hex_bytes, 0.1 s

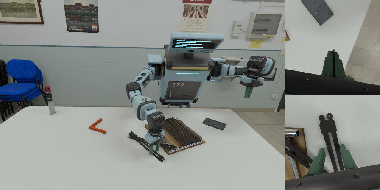R 80 635 728, 2 100 5, -77 5 -64, 36. L 654 379 932, 0 100 0, 100 0 2, 2. Base. Camera 654, 1 38 92, 100 -2 0

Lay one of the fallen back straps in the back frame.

7FD804812800800800AC7800800800800800800FFF800800800
